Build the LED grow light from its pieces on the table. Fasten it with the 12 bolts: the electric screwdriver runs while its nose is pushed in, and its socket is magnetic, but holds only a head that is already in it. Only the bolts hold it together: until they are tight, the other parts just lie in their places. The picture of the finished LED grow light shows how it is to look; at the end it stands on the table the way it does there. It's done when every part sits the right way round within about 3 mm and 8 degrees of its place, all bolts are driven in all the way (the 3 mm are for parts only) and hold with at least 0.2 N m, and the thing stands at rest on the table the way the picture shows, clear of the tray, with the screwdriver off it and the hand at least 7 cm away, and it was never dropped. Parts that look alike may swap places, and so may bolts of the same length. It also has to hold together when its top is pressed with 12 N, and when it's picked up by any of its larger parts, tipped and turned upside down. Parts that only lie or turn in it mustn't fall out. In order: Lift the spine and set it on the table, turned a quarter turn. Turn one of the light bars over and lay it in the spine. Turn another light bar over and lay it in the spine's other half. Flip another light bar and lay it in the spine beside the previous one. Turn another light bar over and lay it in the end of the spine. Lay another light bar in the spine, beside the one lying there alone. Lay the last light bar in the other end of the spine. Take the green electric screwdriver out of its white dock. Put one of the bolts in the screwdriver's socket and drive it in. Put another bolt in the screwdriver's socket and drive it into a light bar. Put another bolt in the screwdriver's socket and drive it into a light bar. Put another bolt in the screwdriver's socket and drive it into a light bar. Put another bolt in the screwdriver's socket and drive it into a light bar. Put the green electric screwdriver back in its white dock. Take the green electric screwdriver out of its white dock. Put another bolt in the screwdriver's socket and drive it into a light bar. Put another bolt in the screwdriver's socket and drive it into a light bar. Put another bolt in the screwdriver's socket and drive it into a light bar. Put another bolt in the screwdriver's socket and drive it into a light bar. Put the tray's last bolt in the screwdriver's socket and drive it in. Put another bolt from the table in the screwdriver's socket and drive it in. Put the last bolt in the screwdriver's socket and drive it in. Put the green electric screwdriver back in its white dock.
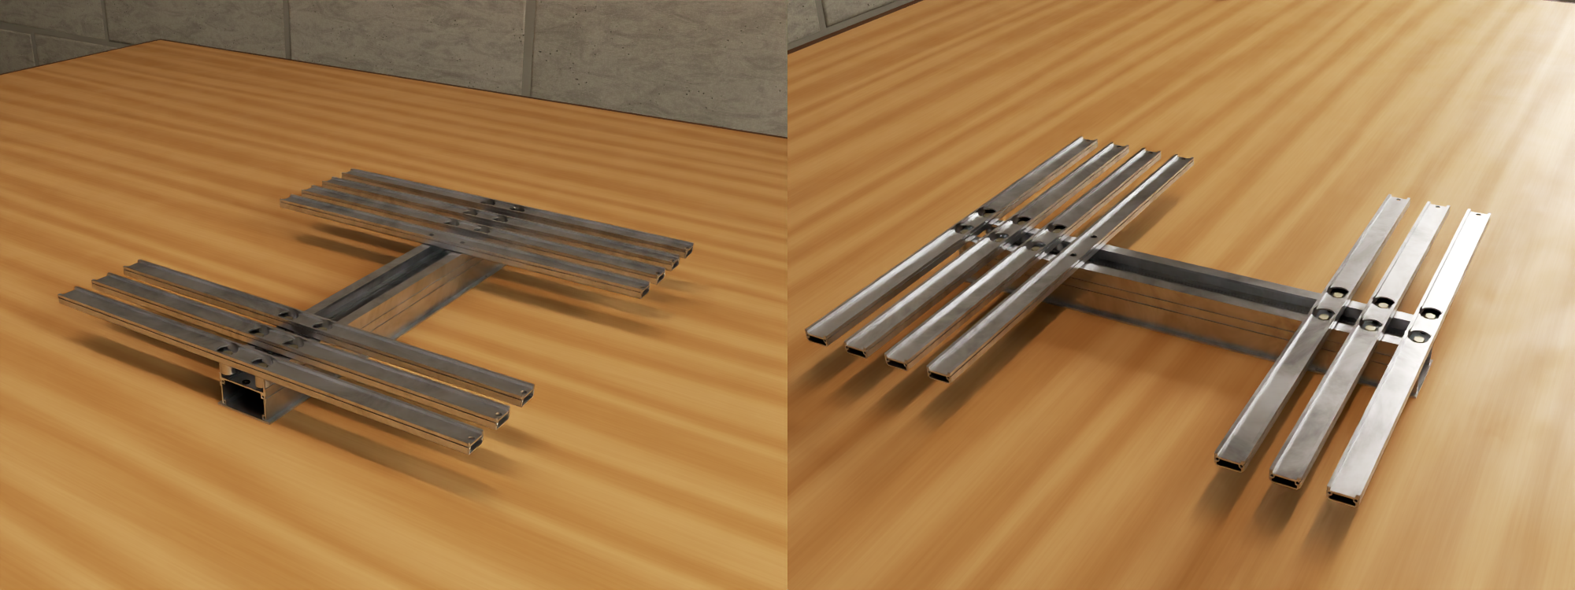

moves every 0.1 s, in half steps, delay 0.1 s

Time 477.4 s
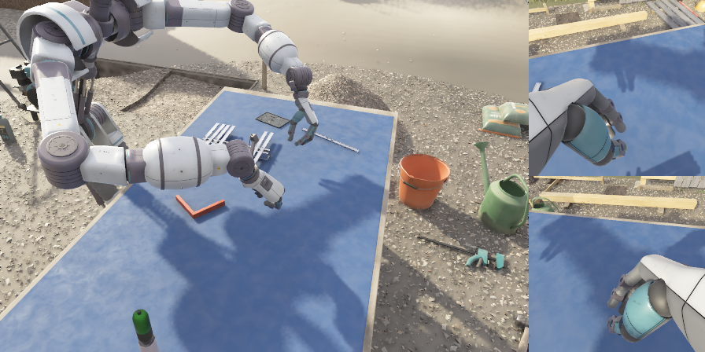C536 R508711512486583554586537465012t521542653i534574655m509574654e380643463 L538711606452583470414462534012t521459653i533426655m509425654e477620720

E634502
E630502
E609502
E574502
hold
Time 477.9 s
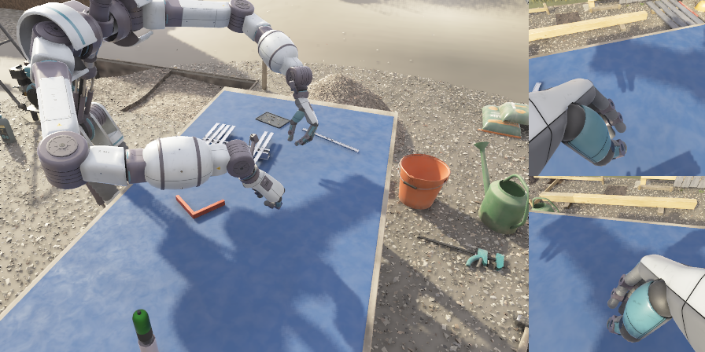C536 R508711512486583554586537465012t521542653i534574655m509574654e380643463 L538711606452583470414462534012t521459653i533426655m509425654e477620720

hold
hold
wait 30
Li500498500
Lt500510502i500487503m499507494
Lt499528503i496468503m498520475
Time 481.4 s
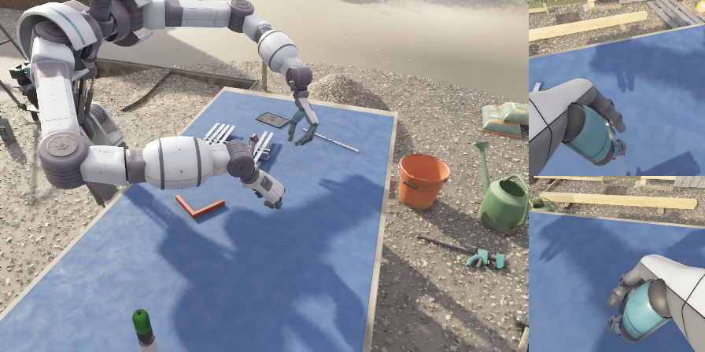C536 R508711512486583554586537465012t521542653i534574655m509574654e380643463 L538711606452583470414462534016t521461654i533421656m509427653e477620720

Lt500543501i493458500m499522454
Lt501543497i490461495m500510451
Lt501528495m501501470
Li495490497m501499489
Lm501499495
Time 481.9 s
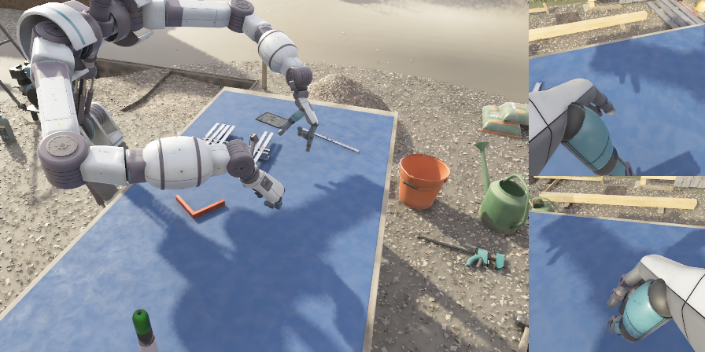C536 R508711512486583554586537465012t521542653i534574655m509574654e380643463 L538711606452583470414462534082t522512652i523372653m508447596e477620720

hold
Lm500499498
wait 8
Lt500492502i500502501
L504502504502496500500t500489501i500506501
L508504510504492498500t500487501i500509501
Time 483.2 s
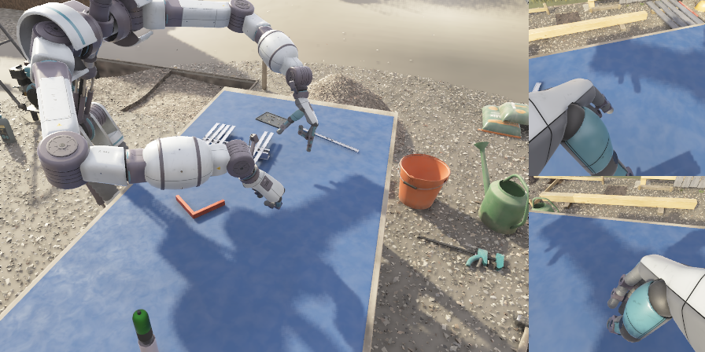C536 R508711512486583554586537465012t521542653i534574655m509574654e380643463 L538711606452583470414462533075t522507653i522375654m508446593e477620720

L517506520508486496500t500489500i500509500
L525510527510480494500t500490500i500509500
L533512537514474492500t500489500i500509500
L539514545518468492500t500490497i500510500
L545512549520464489500t501490491i500510496e504476496
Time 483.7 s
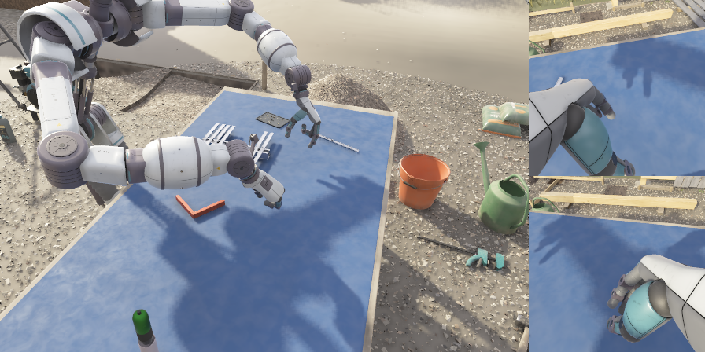C536 R508711512486583554586537465012t521542653i534574655m509574654e380643463 L547714615464589471407465509047t522487651i522393654m508446593e477617721

L545514549520464489500t502489483i501510490
L545516547522464487500t502492484i502510486
L545516547522462487500t501493490i502509486
L545516547522462489500t500493496i502509491e511492476
L545518547522462489500t500491499i502509496
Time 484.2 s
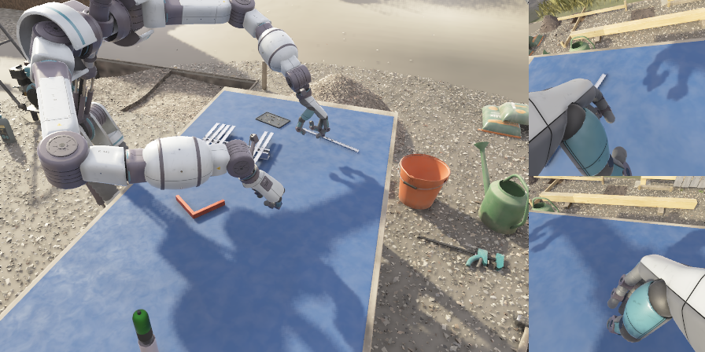C536 R508711512486583554586537465012t521542653i534574655m509574654e380643463 L559718628481595477407475473024t524472634i525411636m508446593e479614718

L547518545522464489500i501509499
L545518547522464489500t500495500i500505500
L545518545522464489500t500499500i500504500e517504456
L545518545522462487500
L547518545522462487500t500499500
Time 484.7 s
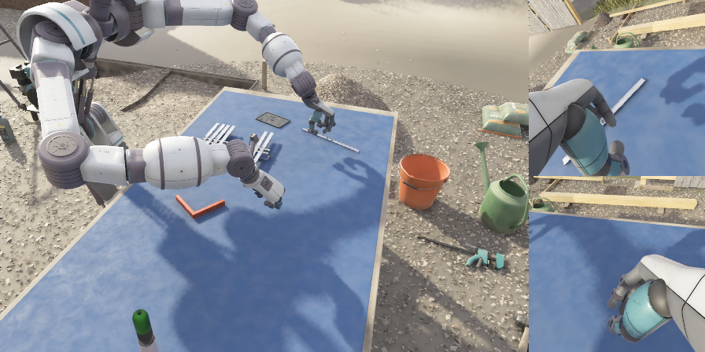C536 R508711512486583554586537465012t521542653i534574655m509574654e380643463 L571722640495599490420490441014t524467634i526419635m508446593e482615709

L543518543520464489500t500501499
L537514535518470492500t501498499i501504499m500500498
L529510527516476494500t500495498i501507498m500501496e511510454
L521506519512484496500t500493498i501507497
L512504510508490498500t499500501i499496501m500499502
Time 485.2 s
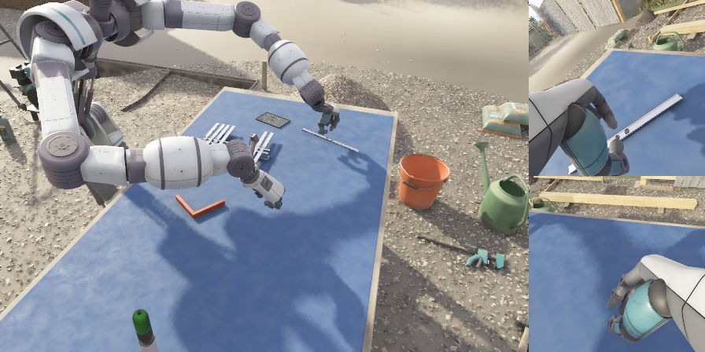C536 R508711512486583554586537465012t521542653i534574655m509574654e380643463 L579725647502600501433502426006t524462632i527425633m508447589e485619698

L506504506504496498500i499494502m500500503
Lm500499503
Lt500501500
hold
hold
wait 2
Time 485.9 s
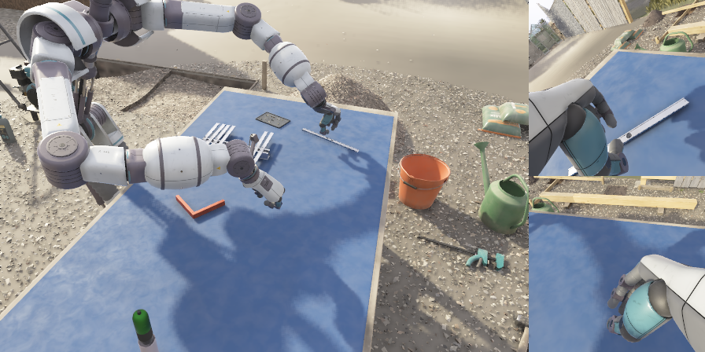C536 R508711512486583554586537465012t521542653i534574655m509574654e380643463 L580726648503600503434504425011t524464633i526419635m508446593e485620697

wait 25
L502506502
L504514506500498500500
L508526510
L512534514500496500500
L512538514
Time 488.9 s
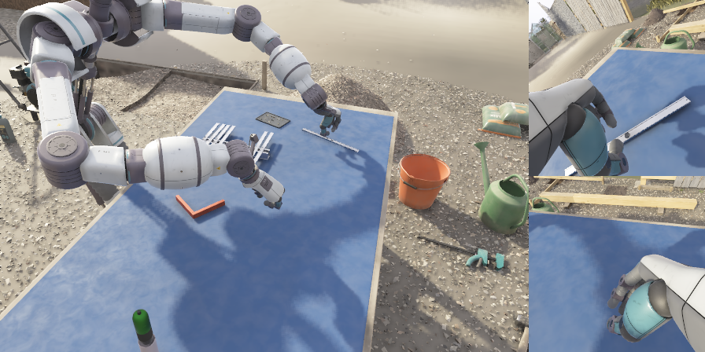C536 R508711512486583554586537465012t521542653i534574655m509574654e380643463 L582731650502600503436503423011t524464633i526419635m508446593e485623695

L510538512500498500500e500522484
L508532508500498500500
L504526504
L500522502
L500516500
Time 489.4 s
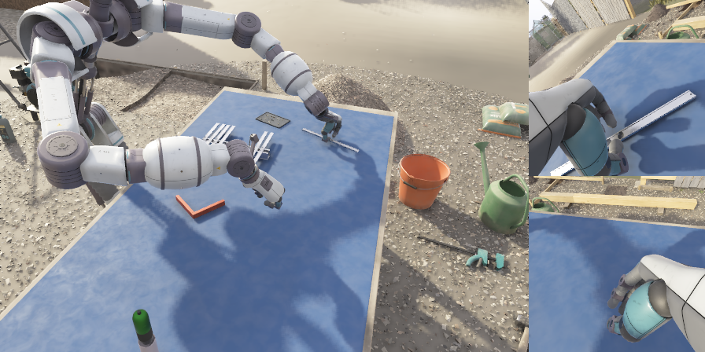C536 R508711512486583554586537465012t521542653i534574655m509574654e380643463 L583738652502600503437503423011t524464633i526419635m508446593e485628692

L502508500
L500504500
L500502500
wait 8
L500502500
L500504500
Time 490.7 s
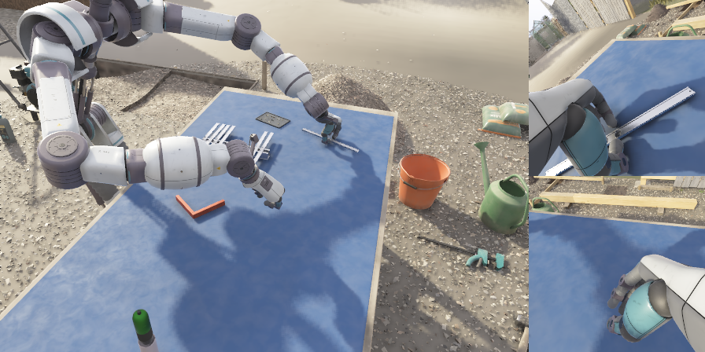C536 R508711512486583554586537465012t521542653i534574655m509574654e380643463 L583739652502600503437503423011t524464633i526419635m508446593e485629691

L500504500
L500504500
hold
L500504500
L500500500
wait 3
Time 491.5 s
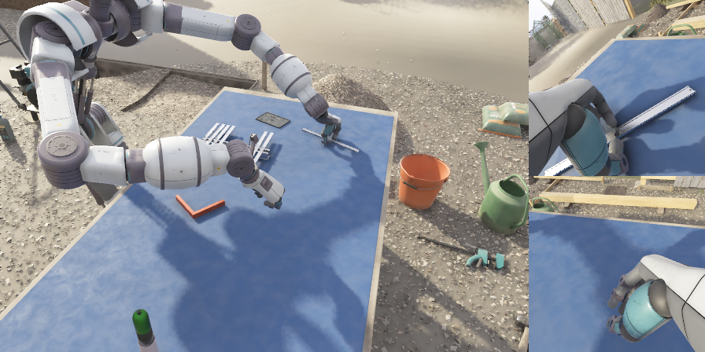C536 R508711512486583554586537465012t521542653i534574655m509574654e380643463 L583740652502600503437503423011t524464633i526419635m508446593e485630691

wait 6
L500498500
Lt500497500i500503500
Lt500495500i500505500
hold
Li500505500
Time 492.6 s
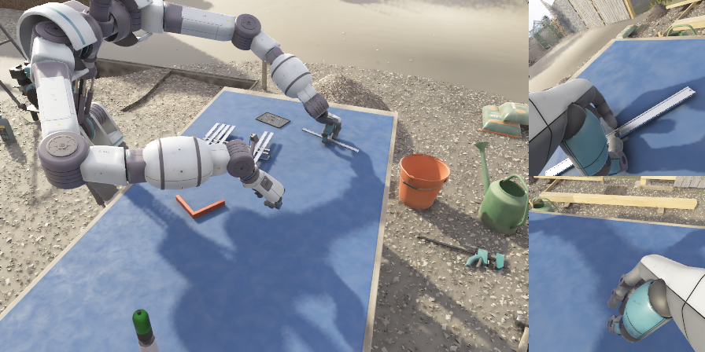C536 R508711512486583554586537465012t521542653i534574655m509574654e380643463 L583740652502600503437503423005t524460633i526423635m508446593e485630691

Li500505500
Lt500498500i500505500
Lt500497500i501505500
Lt501500500i500501499
L500500500t501498499i501502498m500500498
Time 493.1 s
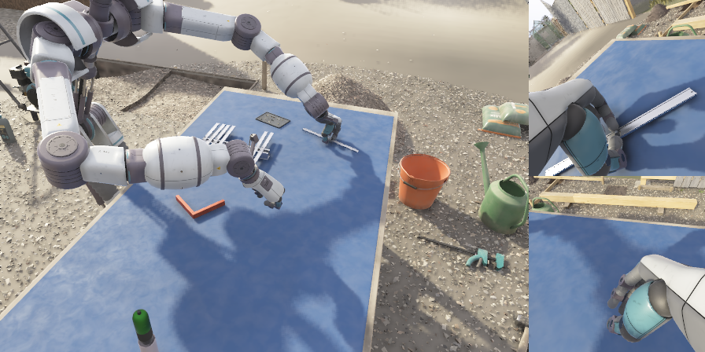C536 R508711512486583554586537465012t521542653i534574655m509574654e380643463 L583739652502600503437503423002t524459633i527428636m508446593e485629691

Lt501496498i501504497m500501496
Lt500496498
Lt500495498i500505498m500500496
Lm500500496
Li501505498m500500496
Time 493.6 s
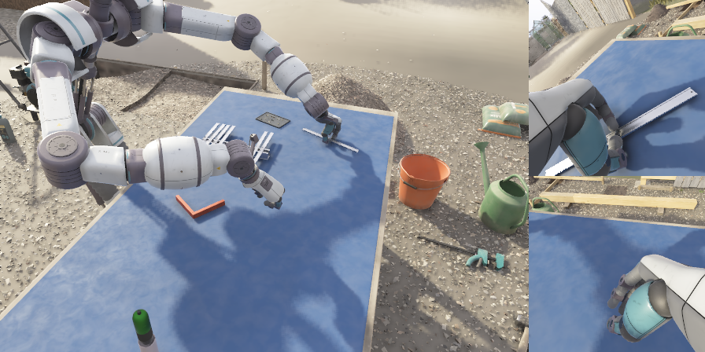C536 R508711512486583554586537465012t521542653i534574655m509574654e380643463 L583739652502600503437503423001t524458633i527428635m508446586e485629691

Lm500500496
Lm500500496
Lm500500496
hold
Lm500499498
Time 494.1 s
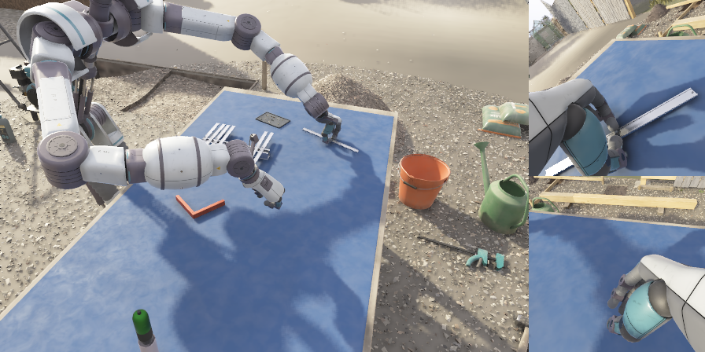C536 R508711512486583554586537465012t521542653i534574655m509574654e380643463 L583739652502600503437503423001t524458633i527428635m508446580e485629691

hold
Lm500498498
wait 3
L500500500
hold
L500496500
L500490500
L500480500
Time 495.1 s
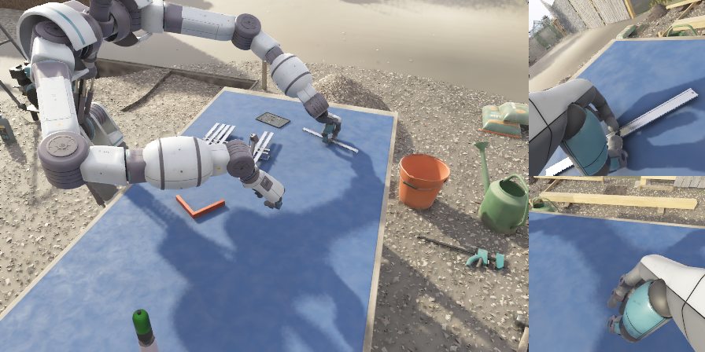C536 R508711512486583554586537465012t521542653i534574655m509574654e380643463 L583738652502600503437503423002t524458633i527428635m508444578e485629692

L500470500
L500458500
L500448500
L492440500500506500500e499458532
L482432498500514500500
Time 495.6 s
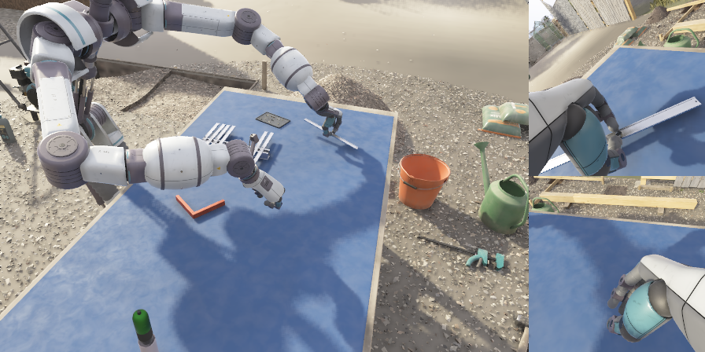C536 R508711512486583554586537465012t521542653i534574655m509574654e380643463 L582726652503600503435504424002t524458633i527429635m508444578e485623697

L470426497500522500500
L456424495498530502500e482440577
L444424495498540502500
L436420494500546504500t501495498
L430422492500550504500e460444593
